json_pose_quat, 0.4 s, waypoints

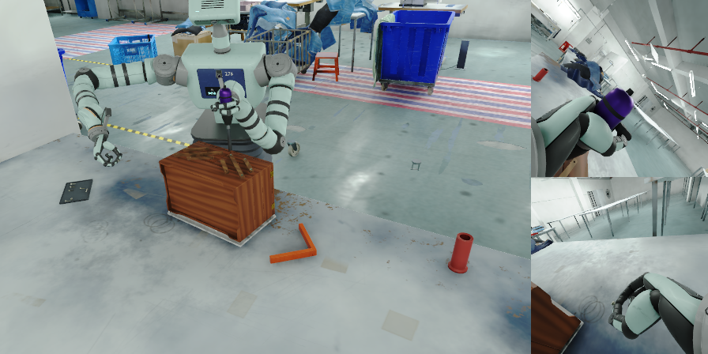R 581 -252 162, 10 81 -58, 92 -29 -25, 0, tips 15 34 89, 16 45 90, 6 38 53. L 632 100 366, 87 -49 7, -49 -87 1, 0, tips 11 -37 96, 17 -27 97, 5 -37 69. Base. Camera 1683 390 750, -86 -13 -49, -13 99 -4
{"right": {"position": [0.581, -0.252, 0.162], "rotation": [0.356, -0.747, -0.479, -0.292], "gripper": 0.000, "thumb": [0.015, 0.034, 0.089], "index": [0.016, 0.045, 0.090], "middle": [0.006, 0.038, 0.053]}, "left": {"position": [0.632, 0.100, 0.366], "rotation": [0.190, 0.662, -0.170, 0.705], "gripper": 0.000, "thumb": [0.011, -0.037, 0.096], "index": [0.017, -0.027, 0.097], "middle": [0.005, -0.037, 0.069]}, "base": [0.000, 0.000, 0.000]}

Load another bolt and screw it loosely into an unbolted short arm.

{"right": {"position": [0.590, -0.214, 0.187], "rotation": [0.401, -0.723, -0.467, -0.314], "thumb": [0.017, 0.044, 0.083], "index": [0.018, 0.036, 0.085]}, "left": {"position": [0.632, 0.100, 0.367], "rotation": [0.190, 0.663, -0.170, 0.704], "thumb": [0.026, -0.052, 0.090], "index": [0.021, -0.008, 0.083], "middle": [0.005, -0.036, 0.062]}}
